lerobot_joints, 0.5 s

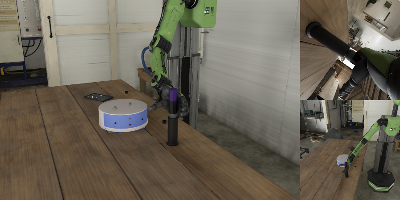R joints 21 39 40 14 -55, 587 -646 149, 50 -86 -10, 85 51 -12, 96, tips 15 -12 123, 21 104 125, 4 107 125, -13 107 121. Torso joints 766. Base. Camera 1361 -1242 508, -79 54 -31, 56 83 -1
{"j1.pos": 20.6, "j2.pos": 39.0, "j3.pos": 39.8, "j4.pos": 13.5, "j5.pos": -55.1, "grip.pos": 100, "thumb_x.pos": 15.4, "thumb_y.pos": -12.1, "thumb_z.pos": 122.9, "index_x.pos": 21.2, "index_y.pos": 104.1, "index_z.pos": 124.8, "middle_x.pos": 3.9, "middle_y.pos": 106.5, "middle_z.pos": 125.2, "ring_x.pos": -12.5, "ring_y.pos": 107.1, "ring_z.pos": 121.4, "t1.pos": 765.8, "forward.pos": 0.0, "left.pos": 0.0, "turn_left.pos": 0.0}

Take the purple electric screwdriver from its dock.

{"j1.pos": 22.1, "j2.pos": 38.9, "j3.pos": 37.7, "j4.pos": 14.0, "j5.pos": -55.7, "grip.pos": 99, "thumb_x.pos": 15.8, "thumb_y.pos": -11.6, "thumb_z.pos": 123.2, "index_x.pos": 21.4, "index_y.pos": 105.8, "index_z.pos": 124.0, "middle_x.pos": 3.9, "middle_y.pos": 106.7, "middle_z.pos": 125.2, "ring_x.pos": -12.5, "ring_y.pos": 107.2, "ring_z.pos": 121.4, "t1.pos": 765.8, "forward.pos": 0.0, "left.pos": 0.0, "turn_left.pos": 0.0}
